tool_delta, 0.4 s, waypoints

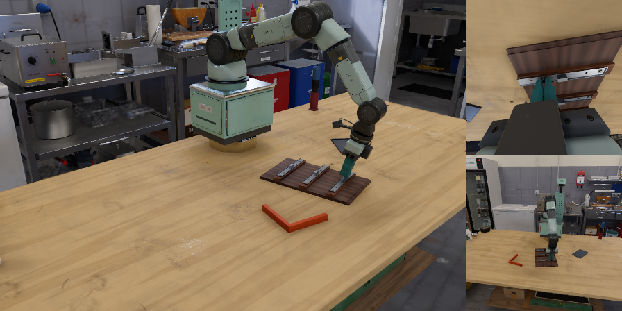R 365 608 1278, -22 97 14, -54 0 -84, 6. Camera 647, 0 40 92, 100 0 0

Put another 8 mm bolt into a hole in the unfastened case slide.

R494495482501500501499
